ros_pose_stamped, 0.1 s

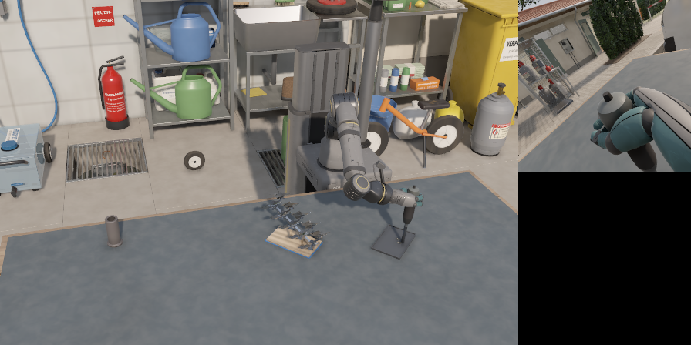R 529 58 928, -46 83 -32, 89 45 -10, 0, tips 12 31 103, 17 45 104, 4 42 104. Base. Camera 1722 -810 1843, -82 25 -52, 28 96 1
pose: {position: {x: 0.5295, y: 0.0582, z: 0.9277}, orientation: {x: -0.449, y: -0.678, z: -0.268, w: 0.517}}
gripper: {position: 0.0000}
thumb: {thumb_x: 0.0125, thumb_y: 0.0313, thumb_z: 0.1034}
index: {index_x: 0.0174, index_y: 0.0450, index_z: 0.1036}
middle: {middle_x: 0.0035, middle_y: 0.0416, middle_z: 0.1040}
base: {forward: 0.0000, left: 0.0000, turn_left: 0.000}

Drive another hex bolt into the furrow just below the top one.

pose: {position: {x: 0.5318, y: 0.0524, z: 0.9282}, orientation: {x: -0.450, y: -0.679, z: -0.268, w: 0.515}}
thumb: {thumb_x: 0.0135, thumb_y: 0.0342, thumb_z: 0.1026}
index: {index_x: 0.0170, index_y: 0.0419, index_z: 0.1031}
middle: {middle_x: 0.0036, middle_y: 0.0418, middle_z: 0.1040}
base: {forward: 0.0000, left: 0.0002, turn_left: 0.000}
